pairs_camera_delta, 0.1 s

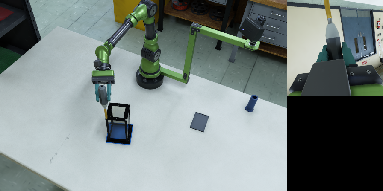R -174 13 1275, 4 96 -26, 100 -3 4, 37. Camera 1326, 1 -65 -76

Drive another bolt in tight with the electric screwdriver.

position x=+0 y=+0 z=+1 rotation rx=-0.1 ry=+0.0 rz=+0.0 grip=-10
